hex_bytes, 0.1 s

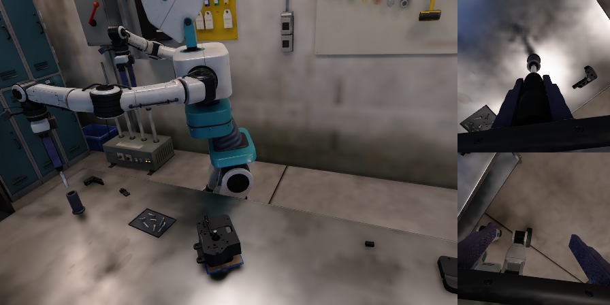R -506 372 1371, 0 100 0, -11 0 99, 128. L -663 473 893, -1 100 -1, -52 0 85, 33. Base. Camera 703, -4 48 87, 100 9 0

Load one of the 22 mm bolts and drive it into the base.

8008008008008008000008037F97FB800800800FFF800800800
